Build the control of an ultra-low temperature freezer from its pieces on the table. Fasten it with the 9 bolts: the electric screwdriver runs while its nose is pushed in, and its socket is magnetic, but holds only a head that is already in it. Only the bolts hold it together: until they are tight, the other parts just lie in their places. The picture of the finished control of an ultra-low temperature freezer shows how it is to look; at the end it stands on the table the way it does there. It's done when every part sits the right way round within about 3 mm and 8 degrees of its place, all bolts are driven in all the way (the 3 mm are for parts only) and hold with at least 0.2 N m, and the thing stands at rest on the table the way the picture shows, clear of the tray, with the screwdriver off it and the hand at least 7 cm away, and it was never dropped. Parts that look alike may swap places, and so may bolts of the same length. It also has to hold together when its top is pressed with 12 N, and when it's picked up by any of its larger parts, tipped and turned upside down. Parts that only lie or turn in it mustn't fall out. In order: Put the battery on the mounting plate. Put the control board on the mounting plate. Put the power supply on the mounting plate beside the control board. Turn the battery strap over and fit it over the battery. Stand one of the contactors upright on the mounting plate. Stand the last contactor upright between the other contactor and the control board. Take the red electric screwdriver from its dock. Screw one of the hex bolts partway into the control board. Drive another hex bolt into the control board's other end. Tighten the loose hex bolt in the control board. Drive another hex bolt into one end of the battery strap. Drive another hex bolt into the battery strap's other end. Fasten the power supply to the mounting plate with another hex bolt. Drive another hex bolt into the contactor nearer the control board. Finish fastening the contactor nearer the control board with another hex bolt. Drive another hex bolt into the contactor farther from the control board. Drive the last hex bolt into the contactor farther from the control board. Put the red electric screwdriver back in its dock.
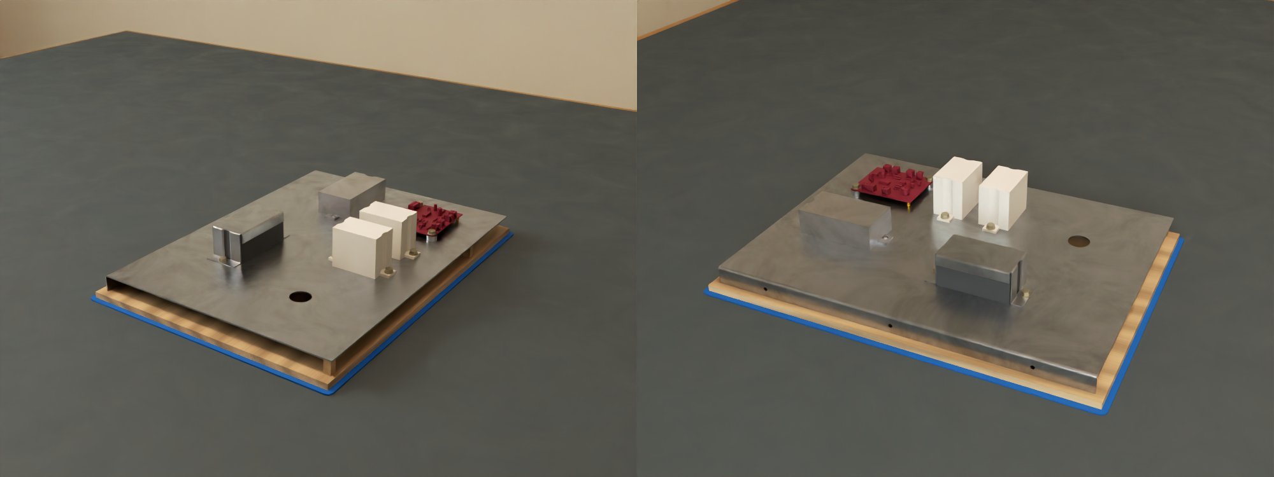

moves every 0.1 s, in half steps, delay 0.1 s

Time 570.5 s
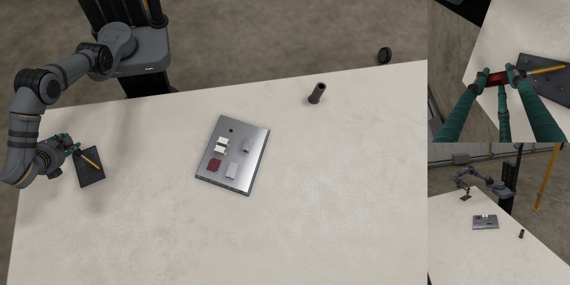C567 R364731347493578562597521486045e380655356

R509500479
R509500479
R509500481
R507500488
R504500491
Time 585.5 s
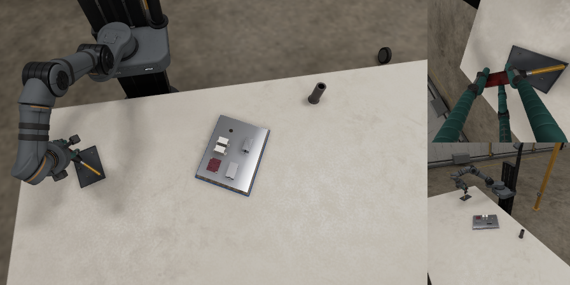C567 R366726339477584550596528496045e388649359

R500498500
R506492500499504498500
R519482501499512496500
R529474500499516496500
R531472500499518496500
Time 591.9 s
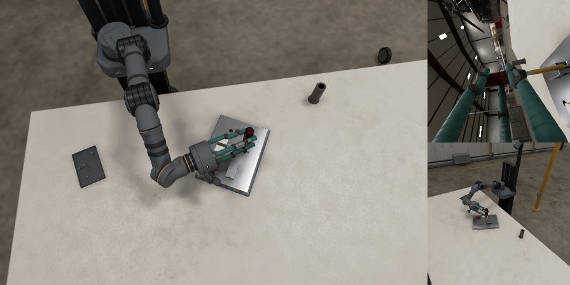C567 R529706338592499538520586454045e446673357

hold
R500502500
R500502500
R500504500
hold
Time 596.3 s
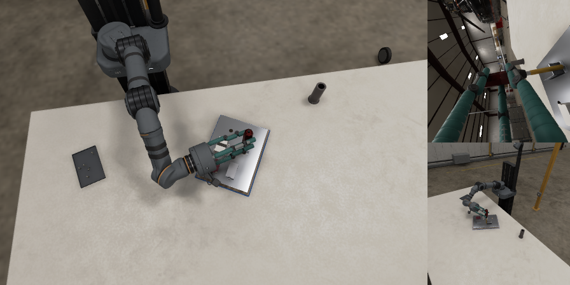C567 R528709338592498538521586454045e446676356

R501508502
hold
hold
hold
R502510501
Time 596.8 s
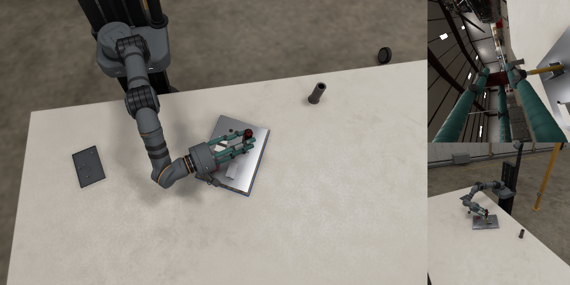C567 R528710339592498538521586454045e446676356

hold
hold
hold
R500508500
hold
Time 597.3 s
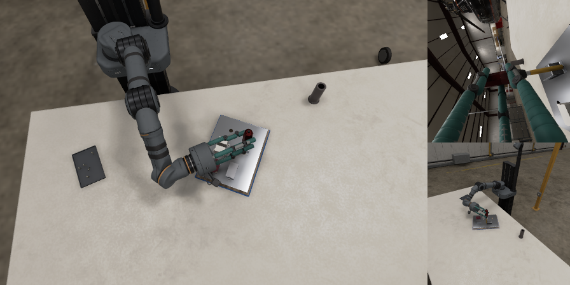C567 R528710339592498538521586454045e446676356

hold
hold
hold
hold
R500508500
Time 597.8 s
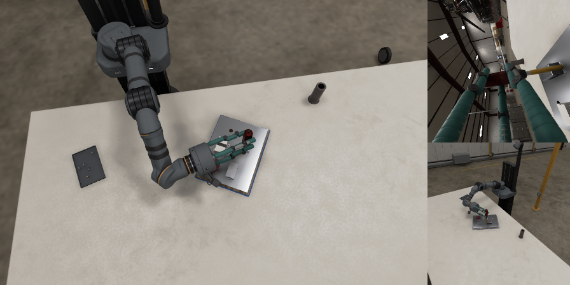C567 R528710338592498538521586454045e446676355

hold
R502510499
hold
hold
hold
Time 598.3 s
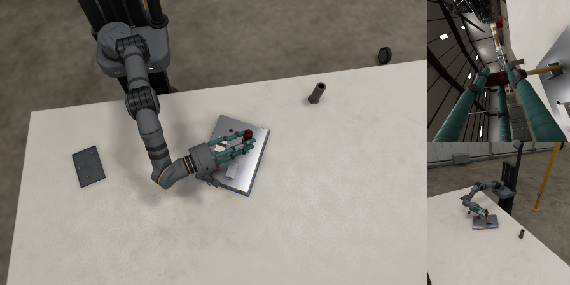C567 R528710338592498538520587454045e446677355

hold
hold
hold
hold
hold
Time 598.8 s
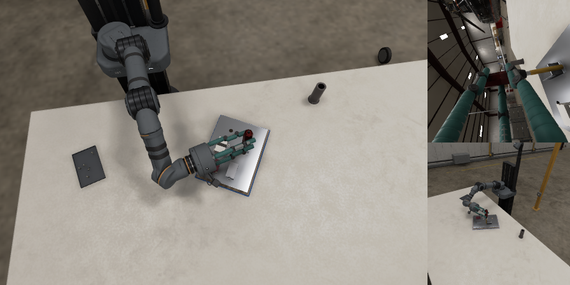C567 R528710338592498538520587454045e446677355

hold
hold
hold
R500508500
hold
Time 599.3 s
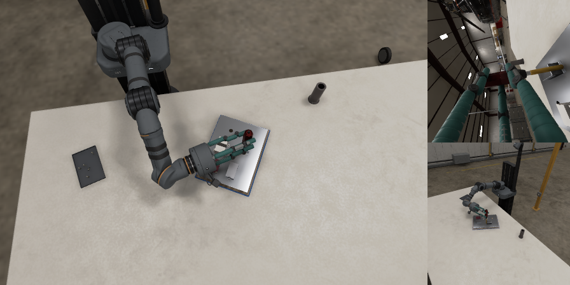C567 R528710338592498538520587454045e446677355

hold
hold
hold
R500508500
R500508500
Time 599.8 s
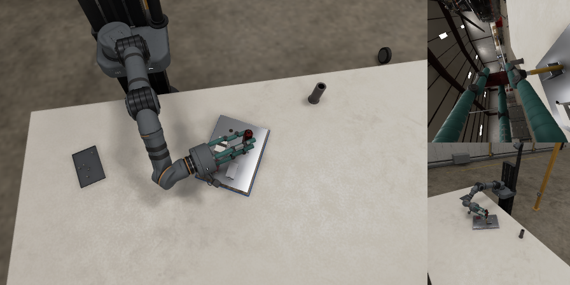C567 R528710338592498539521587454045e446677355

hold
hold
hold
hold
hold
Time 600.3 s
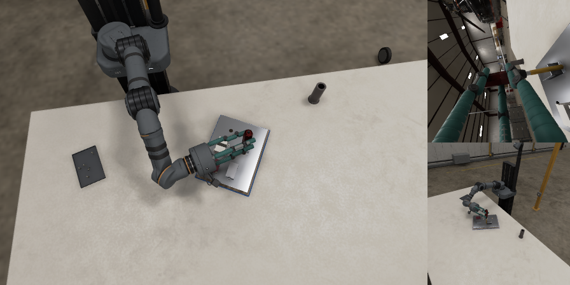C567 R528710338592498538521587454045e446677355

hold
hold
hold
hold
hold
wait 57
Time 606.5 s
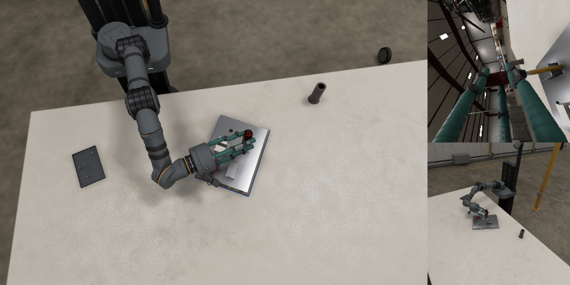C567 R528710338592498538521587454045e446677355

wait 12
R500504500
R500500500
R500496500
R500494500
R499490498
R499484498
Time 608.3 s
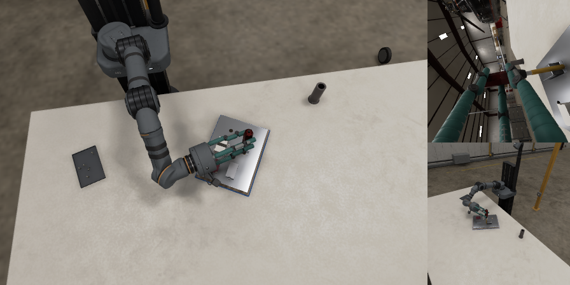C567 R529710339592499539520586454045e446675356

R497476497
R498474499
R497464497501500502500
R484458496502500506500
R450462493504500514500
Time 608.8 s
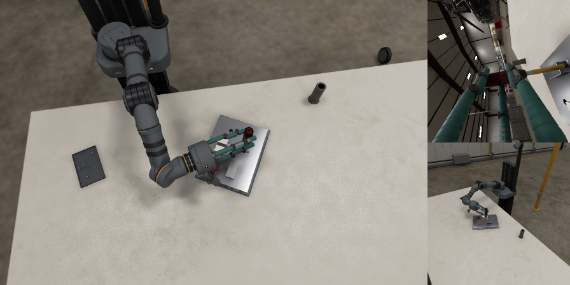C567 R528703338592501538519587454045e445669357

R420474488506500521500
R404486482509500525500
R400494481509498525500
R396498483507500525500
R396502483506500523500
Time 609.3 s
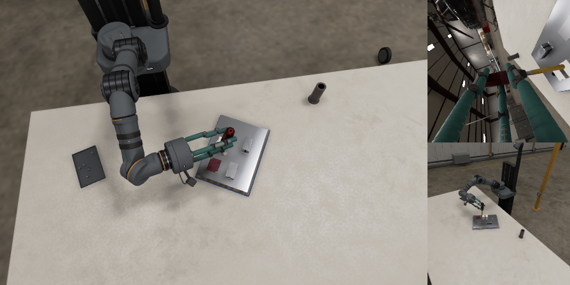C567 R506698334591517538500591459045e430657358

R393504481508500523500
R393508479508500523500
R395510481506502521500
R396512483506502521500
R396514483506504521500
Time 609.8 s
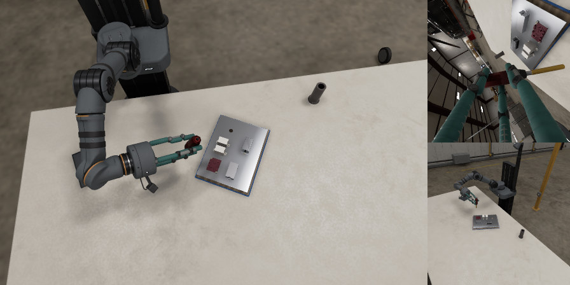C567 R478700329586534537479591464045e413654356

R396516483506504521500
R396516484506504521500
R398516484506504521500
R398520482504504522500
R398522482504504522500
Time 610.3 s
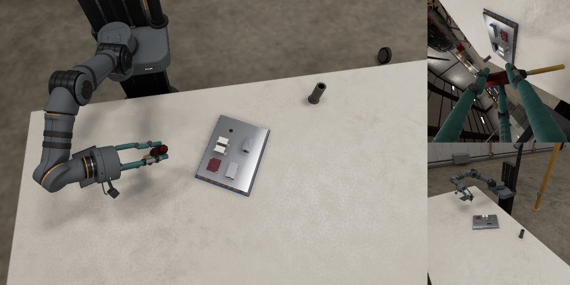C567 R453703325580548536462587469045e401655355

R398524482506506521500
R398526484506508521500
R400528483504508522500
R404532482504506522500
R404538482504508522500
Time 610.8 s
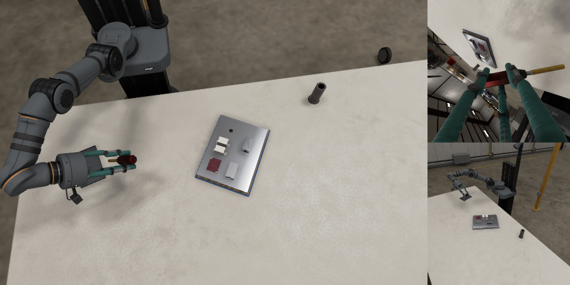C567 R423711319570563533441577476045e383662351

R408542483501508520500
R419546485501508520500
R437548488503508518500
R458550491502506514500
R476548494501504510500
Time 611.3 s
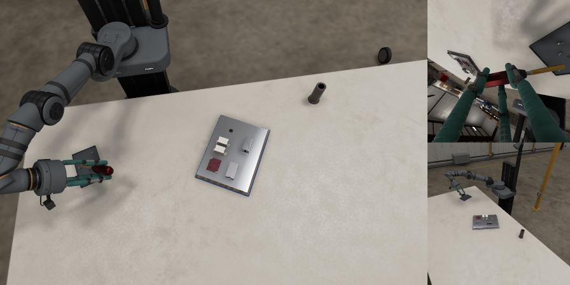C567 R403722316560574531428567482045e375671349

R491536498
R498522499
R498512501
R498506501
R500502500
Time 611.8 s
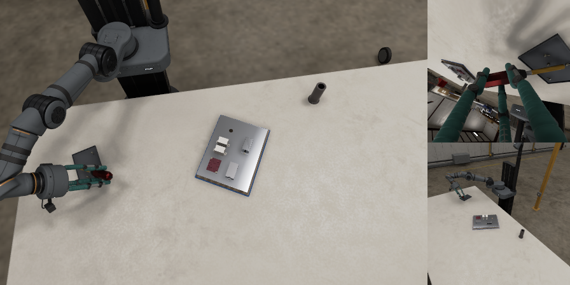C567 R400731315558576530425564483045e375673349

hold
hold
hold
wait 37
R499500502
R499502502
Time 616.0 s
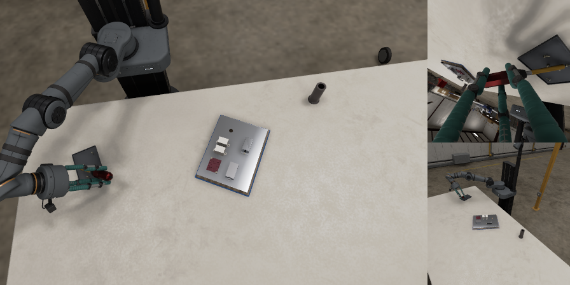C567 R400731315558576530425564483045e375673349

R497504503
R497504503
R496502501
R496502501
hold
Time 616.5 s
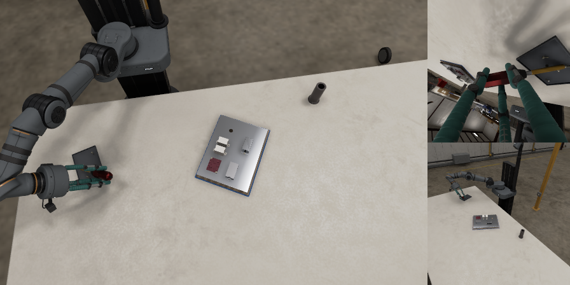C567 R399732315558576530425564483045e375673349

R495500503
R495500503
R491500505
R488500501500502500500
R483500492499512498500
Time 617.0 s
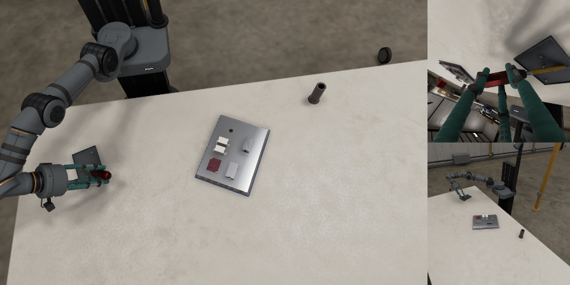C567 R397733316557576530424563484045e374673349

R479500485499522498500
R479500483500526500500
R481500484498526499500e495498514
R485500490498520499500
R489500497498512499500
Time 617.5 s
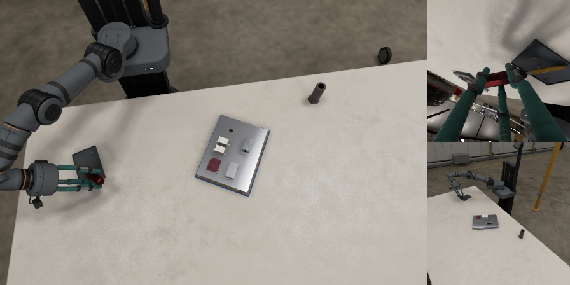C567 R392733312562576518422563499045e372672351

R492500502499506498500
R494500508
R493500514
R493500519
R491500521
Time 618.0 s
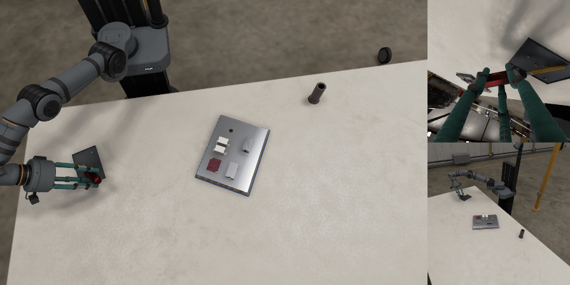C567 R390732315563576515422563502045e372669355

R490500523
R488500526
R488500524
R491500519
R495500512
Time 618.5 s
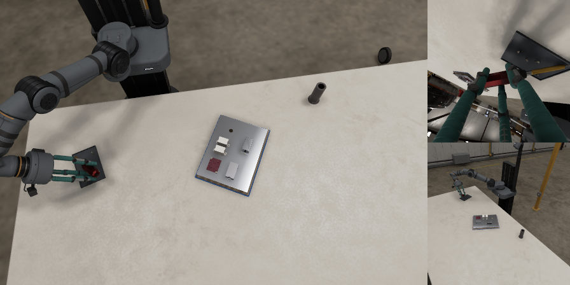C567 R387732321563576515423563502045e372665358

R498500507
hold
R500498500
R504498499
R503498497
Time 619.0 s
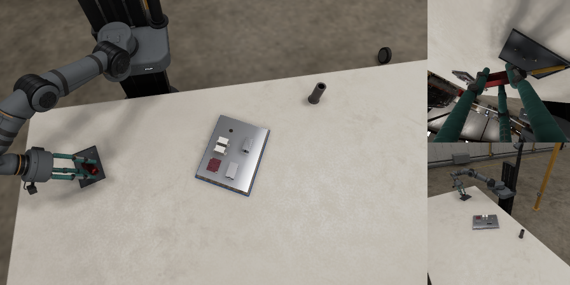C567 R387732322563576515423563502045e372665359

R503498497500500500500
hold
hold
hold
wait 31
R501498504498500501500
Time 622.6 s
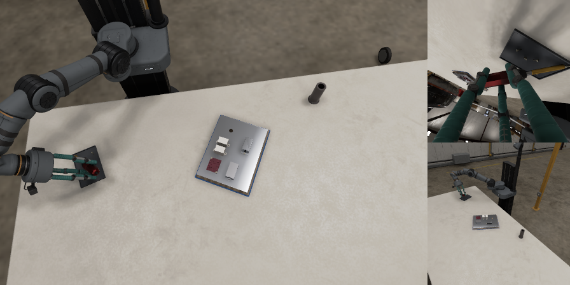C567 R387732321563576515423563502045e372665359

R509494516483494507500
R516490529469490515500
R520492534467490515500
R514496529475490513500
R503498518484492510500
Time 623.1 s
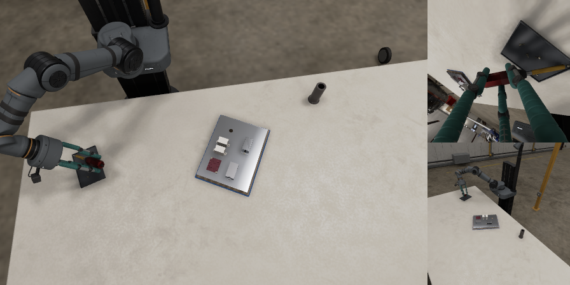C567 R391731328554584500417554483045e385653372

R503498512489496507500
R504496507495498503500
R502496506497498503500
hold
hold
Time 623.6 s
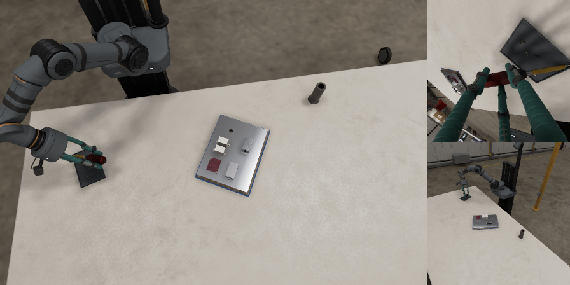C567 R391731330551586496416549478045e388650376

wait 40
R500500500
hold
R498502501
hold
R496500501
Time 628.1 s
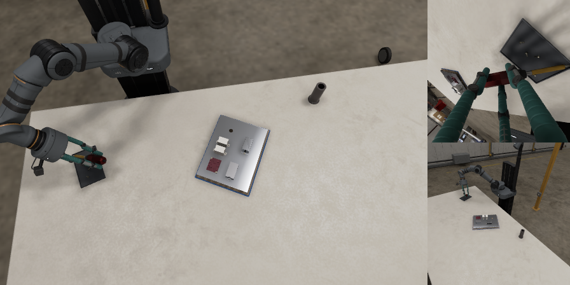C567 R391731330551586496416549478045e388650376

R494500502
R492500502
R494500502499500498500
R494500502507496496500
R496500501517490493500
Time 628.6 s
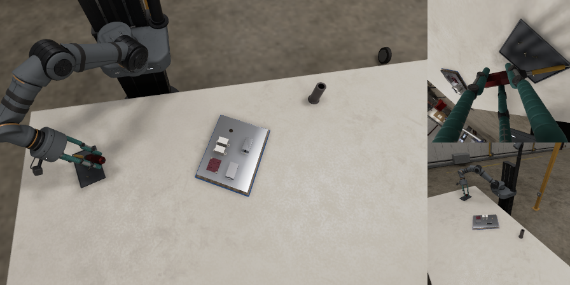C567 R390731330552585498417551478045e387651375

R496502501521488492500
R497502503519488493500
R499502504513492494500
hold
hold
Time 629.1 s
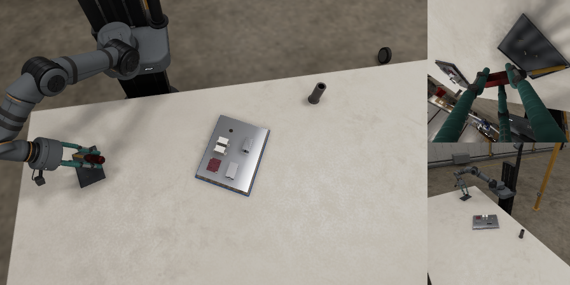C567 R390732330555582515421557478045e381656366

R499500502
hold
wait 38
R502498499
R504496499
R506492498
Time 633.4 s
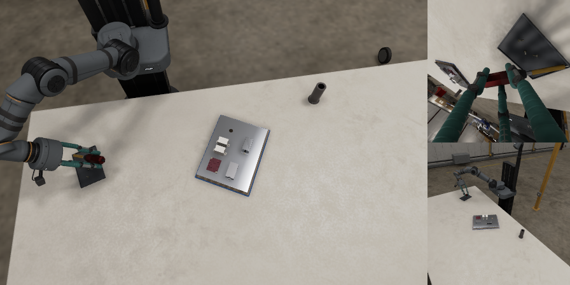C567 R390732330555582514421557478045e381656366

R506486500
R508472500499500498500
R516456498499498496500
R540446493499496488500
R566442491498494478500
